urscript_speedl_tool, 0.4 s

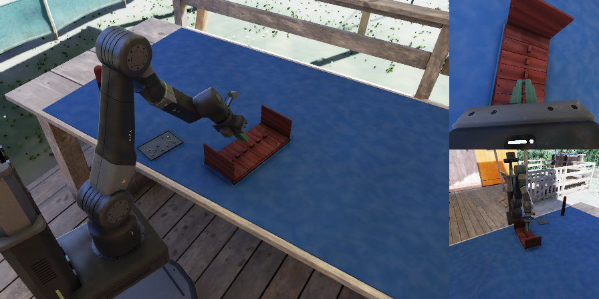R 53 890 1012, 51 84 18, 79 -37 -49, 6. Base. Camera 958, -1 68 73, 100 2 0

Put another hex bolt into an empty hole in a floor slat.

speedl(in_tool([0.041, 0.134, 0.065, 0.16, -0.06, 0.98]), a=5)
rq_move(255)
set_base([0.000, 0.000, 0.000])
